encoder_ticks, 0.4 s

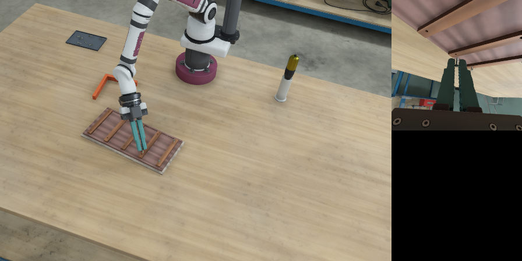R joints 21 48 106 74 41 -152, 487 -33 809, 49 44 -75, -69 73 -3, 6. Camera 1196 291 1781, -65 -14 -75, -31 95 9
2285,2589,3258,2891,2518,321,6

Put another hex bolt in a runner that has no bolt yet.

2287,2596,3255,2899,2520,311,0
